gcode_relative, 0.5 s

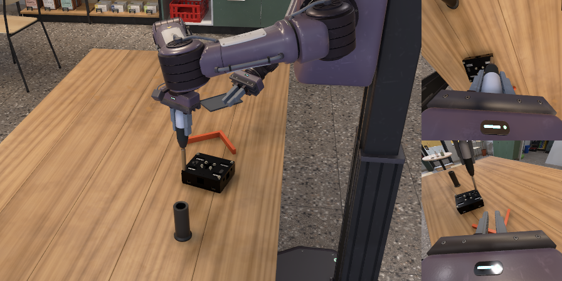R 341 -222 143, 56 72 -41, 79 -61 0, 14. L 438 43 188, -1 -1 -100, 86 -51 0, 35. Base. Camera 144 1197 896, 15 -83 -53, -99 -16 -3

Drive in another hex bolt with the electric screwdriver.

T1 G91 G1 X0.4 Y0.0 Z-0.2
T2 G91 G1 X0.1 Y0.7 Z13.8 A0.0 B0.0 C0.0 S0.0
